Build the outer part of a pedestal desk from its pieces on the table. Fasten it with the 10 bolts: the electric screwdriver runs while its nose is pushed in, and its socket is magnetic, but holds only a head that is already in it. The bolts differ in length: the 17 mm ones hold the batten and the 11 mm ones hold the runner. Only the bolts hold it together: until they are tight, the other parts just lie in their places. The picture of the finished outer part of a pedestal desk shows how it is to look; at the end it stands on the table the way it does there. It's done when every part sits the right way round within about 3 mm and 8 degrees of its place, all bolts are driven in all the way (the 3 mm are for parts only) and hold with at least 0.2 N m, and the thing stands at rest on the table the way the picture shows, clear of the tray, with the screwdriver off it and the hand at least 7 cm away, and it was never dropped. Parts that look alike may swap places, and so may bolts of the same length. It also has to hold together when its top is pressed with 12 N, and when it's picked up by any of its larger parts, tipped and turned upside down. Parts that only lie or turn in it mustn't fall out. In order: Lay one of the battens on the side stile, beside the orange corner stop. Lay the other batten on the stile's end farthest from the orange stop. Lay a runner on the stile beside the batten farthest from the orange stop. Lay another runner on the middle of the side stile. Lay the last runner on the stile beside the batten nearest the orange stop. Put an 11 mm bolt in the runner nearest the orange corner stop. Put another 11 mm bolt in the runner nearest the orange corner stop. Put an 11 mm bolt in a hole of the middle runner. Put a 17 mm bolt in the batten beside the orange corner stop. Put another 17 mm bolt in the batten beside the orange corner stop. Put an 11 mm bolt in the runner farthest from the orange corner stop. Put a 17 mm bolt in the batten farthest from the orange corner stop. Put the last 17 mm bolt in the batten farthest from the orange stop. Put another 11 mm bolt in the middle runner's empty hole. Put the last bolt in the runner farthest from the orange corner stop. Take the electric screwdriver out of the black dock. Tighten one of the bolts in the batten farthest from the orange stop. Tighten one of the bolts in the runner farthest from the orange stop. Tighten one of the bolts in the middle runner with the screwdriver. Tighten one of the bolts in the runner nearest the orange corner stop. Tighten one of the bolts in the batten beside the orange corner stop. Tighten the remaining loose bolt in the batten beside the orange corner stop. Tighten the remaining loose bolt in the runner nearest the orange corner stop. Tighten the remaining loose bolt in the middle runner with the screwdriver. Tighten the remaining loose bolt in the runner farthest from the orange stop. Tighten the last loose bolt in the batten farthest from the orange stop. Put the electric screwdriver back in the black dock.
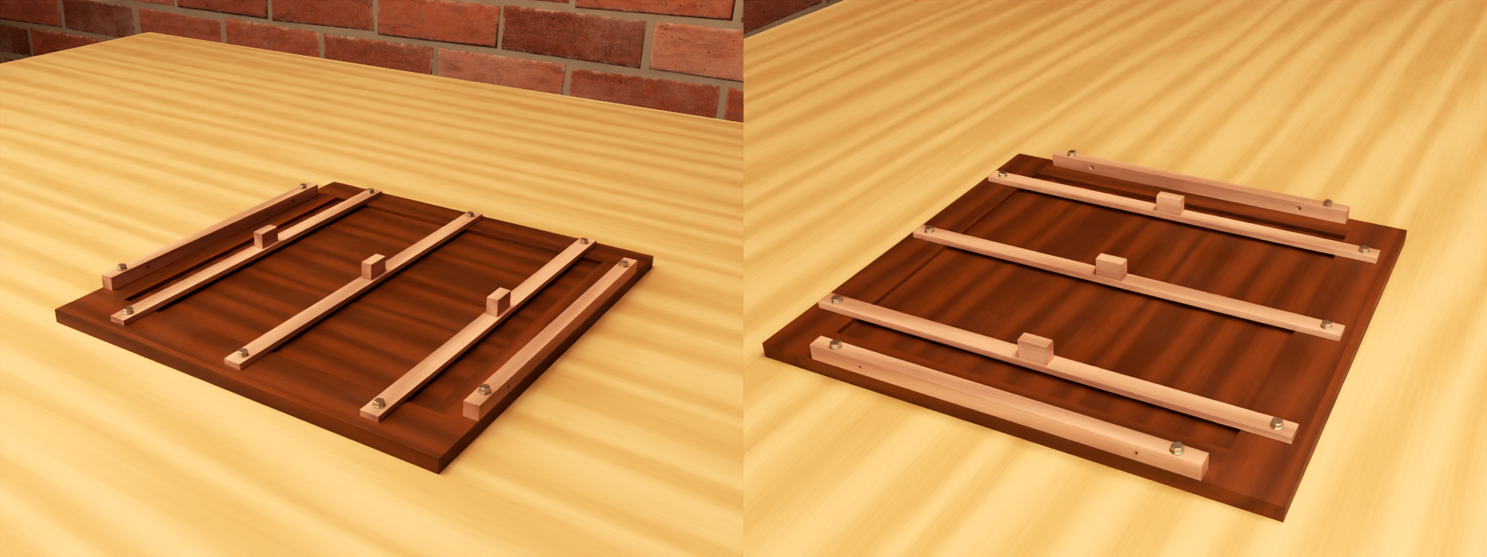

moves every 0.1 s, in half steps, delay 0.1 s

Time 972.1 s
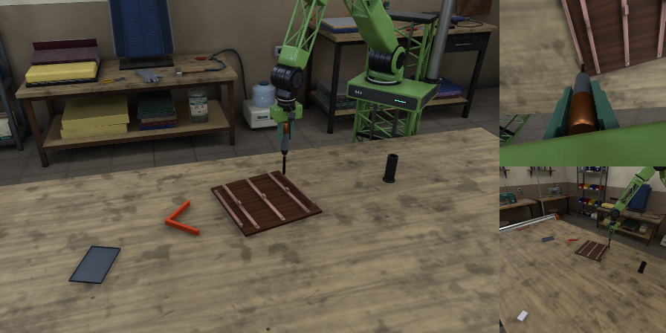C530 R529677602501600498409500460030e572518649

hold
hold
hold
hold
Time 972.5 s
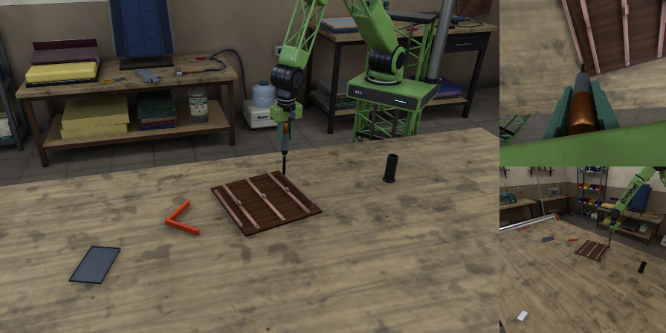C530 R529677602500600498409500460030e572518649

hold
hold
hold
hold
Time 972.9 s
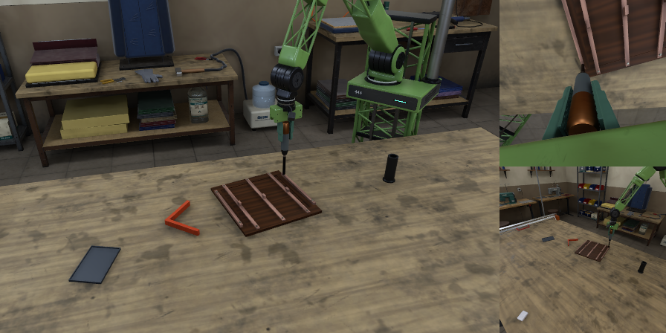C530 R529677602501600498409500460030e572518649

hold
hold
R500508497
hold
R502506499
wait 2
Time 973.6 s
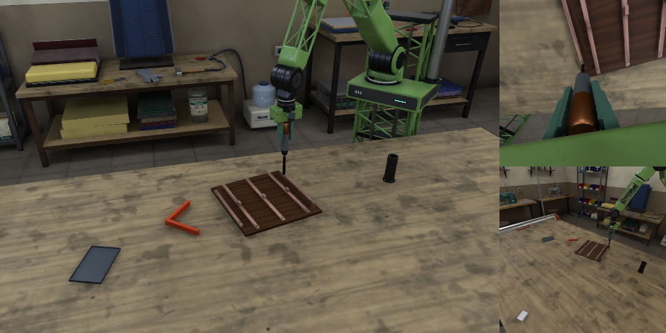C530 R529678602501600498409500460030e572518649

hold
R500508500
hold
hold
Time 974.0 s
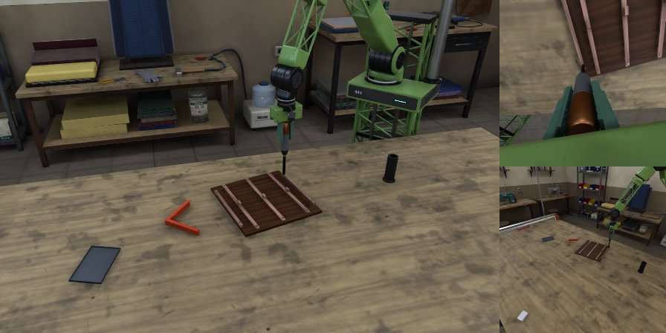C530 R529678602501600497409500460030e572518649

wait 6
R500508500
hold
hold
hold
hold
R500508500
hold
hold
hold
hold
R502508499
hold
R500508500
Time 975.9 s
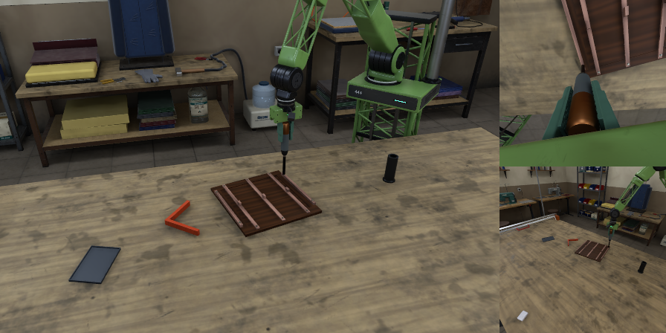C530 R529678601501600497408500460030e572518649

hold
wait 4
R500506500
R502504499501500502500
R505502496503500503500
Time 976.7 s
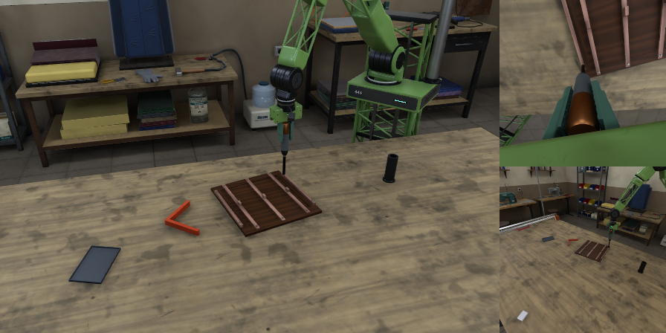C530 R529678601501600497408500460030e572518649

R509502492507500505500
R512502489508500506500
R515506487509500508500
R518506484511500509500
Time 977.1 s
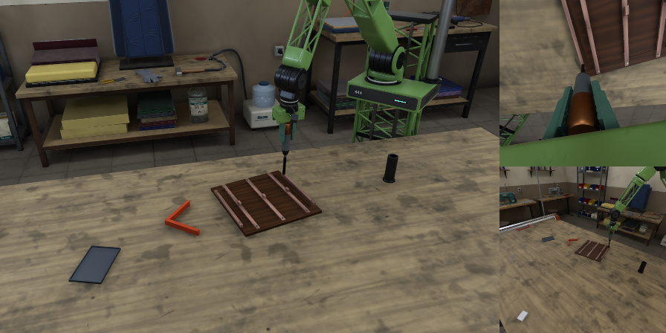C530 R531677600497600503409498460030e575518646

R518506481511500509500
R518506481511500509500
R518508481508500509500
R521508482508500509500
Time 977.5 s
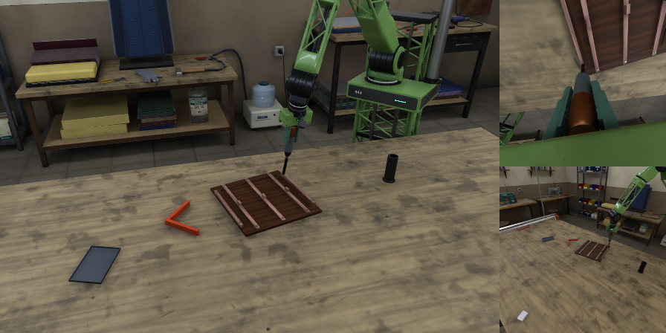C530 R533678597487598513409493459030e581519640

R521510482508500509500
R520510480509500508500
R518510481508500506500
R517508485504500505500
